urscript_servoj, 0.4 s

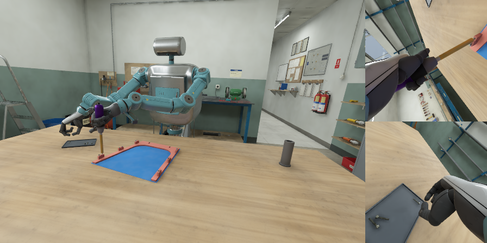R joints 52 23 -33 74 6 -79 65, 656 -298 33, 7 6 -100, 76 -65 2, 0, tips 18 37 106, 19 58 108, 6 44 74. L joints 65 2 -50 59 4 -33 -39, 766 27 161, 88 31 -36, -32 95 4, 0, tips 66 -96 79, 21 -30 75, 5 -27 62. Torso joints 250. Base. Camera 1187 598 353, -89 -40 -24, -42 91 4
servoj([0.9088, 0.3971, -0.5827, 1.2851, 0.1117, -1.3850, 1.1353]) # right
rq_move(255) # right
set_thumb([0.018, 0.037, 0.106]) # right
set_index([0.019, 0.058, 0.108]) # right
set_middle([0.006, 0.044, 0.074]) # right
servoj([1.1426, 0.0417, -0.8762, 1.0329, 0.0652, -0.5844, -0.6872]) # left
rq_move(255) # left
set_thumb([0.066, -0.096, 0.079]) # left
set_index([0.021, -0.030, 0.075]) # left
set_middle([0.005, -0.027, 0.062]) # left
set_torso([0.250])
set_base([0.000, 0.000, 0.0000])

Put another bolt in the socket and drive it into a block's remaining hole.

servoj([0.9112, 0.3959, -0.5830, 1.2809, 0.1120, -1.3838, 1.1343]) # right
rq_move(254) # right
set_thumb([0.017, 0.037, 0.107]) # right
set_index([0.018, 0.058, 0.108]) # right
set_middle([0.006, 0.043, 0.074]) # right
servoj([1.1334, 0.0339, -0.8768, 1.0165, 0.0360, -0.5709, -0.6792]) # left
rq_move(254) # left
set_thumb([0.065, -0.095, 0.080]) # left
set_index([0.022, -0.030, 0.067]) # left
set_middle([0.006, -0.032, 0.057]) # left
